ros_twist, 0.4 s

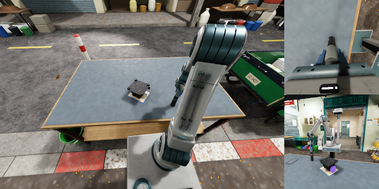R 445 -190 175, -1 0 -100, -100 -6 1, 36. Base. Camera -1 142 757, 62 -6 -78, -10 -99 0

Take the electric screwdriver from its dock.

twist: {linear: {x: 0.002, y: 0.000, z: 0.012}, angular: {x: 0.00, y: 0.00, z: 0.00}}
gripper: {position: 0.026}
cmd_vel: {linear: {x: 0.000, y: 0.000}, angular: {z: 0.000}}
